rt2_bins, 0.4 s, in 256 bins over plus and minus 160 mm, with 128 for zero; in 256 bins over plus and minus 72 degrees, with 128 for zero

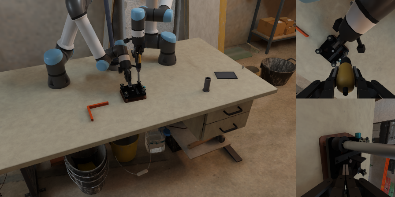R 343 -3 820, 72 -6 -69, 69 -5 73, 0. L 346 58 995, -1 0 -100, -64 77 0, 34. Camera 1672 -469 1715, -74 33 -59, 40 91 1

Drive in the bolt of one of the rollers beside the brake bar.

0 128 128 128 128 128 128 255 128 128 127 128 128 128 182
